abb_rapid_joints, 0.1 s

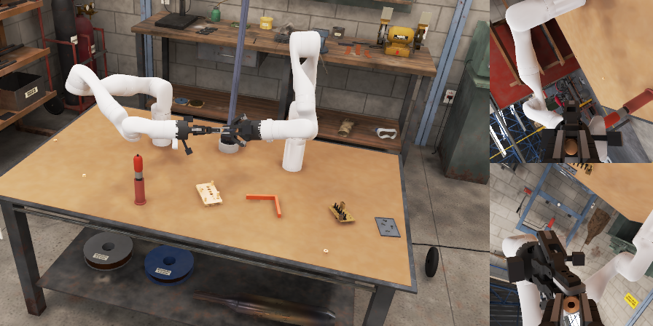R joints -26 72 -70 98 -37 48 149, 427 44 318, -34 94 0, -81 -30 -50, 15. L joints 3 30 16 115 -72 95 -96, 414 92 322, -11 -96 -25, 47 17 -87, 12. Camera 1915 461 1125, -84 -16 -52, -23 97 8
T_ROB_R: MoveAbsJ [-26.4,71.7,-70.5,98.4,-36.5,48.1,149.0], vmax, fine, tool0;
T_ROB_R: g_MoveTo 14.6;
T_ROB_L: MoveAbsJ [2.8,29.8,16.0,114.6,-71.9,94.5,-95.9], vmax, fine, tool0;
T_ROB_L: g_MoveTo 11.5;

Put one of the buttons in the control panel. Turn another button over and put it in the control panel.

T_ROB_R: MoveAbsJ [-26.4,71.7,-70.4,98.4,-36.4,48.1,149.0], vmax, fine, tool0;
T_ROB_R: g_MoveTo 7.8;
T_ROB_L: MoveAbsJ [2.8,29.7,16.0,114.5,-71.9,94.6,-96.1], vmax, fine, tool0;
T_ROB_L: g_MoveTo 25.7;
